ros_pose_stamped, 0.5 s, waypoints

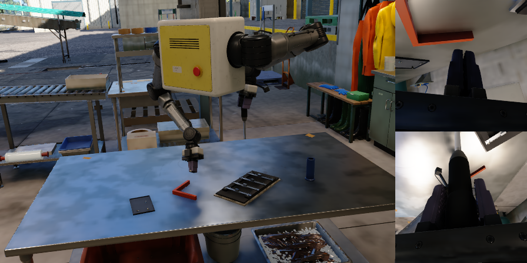R 335 50 381, -24 9 -97, -37 -93 1, 34. L 82 166 100, -43 -40 -81, 26 -91 32, 2. Base. Camera -1060 -1007 819, 68 67 -31, 69 -72 -5
right_pose: {position: {x: 0.3346, y: 0.0502, z: 0.3812}, orientation: {x: -0.974, y: 0.185, z: 0.127, w: 0.021}}
right_gripper: {position: 0.0345}
left_pose: {position: {x: 0.0817, y: 0.1661, z: 0.1001}, orientation: {x: 0.947, y: 0.085, z: -0.246, w: 0.190}}
left_gripper: {position: 0.0019}
base: {forward: 0.0000, left: 0.0000, turn_left: 0.000}

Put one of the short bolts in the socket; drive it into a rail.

right_pose: {position: {x: 0.3047, y: 0.0964, z: 0.3849}, orientation: {x: -0.968, y: 0.214, z: 0.130, w: 0.029}}
right_gripper: {position: 0.0004}
left_pose: {position: {x: 0.1905, y: 0.1464, z: 0.1285}, orientation: {x: 0.876, y: 0.187, z: -0.387, w: 0.217}}
left_gripper: {position: 0.0029}
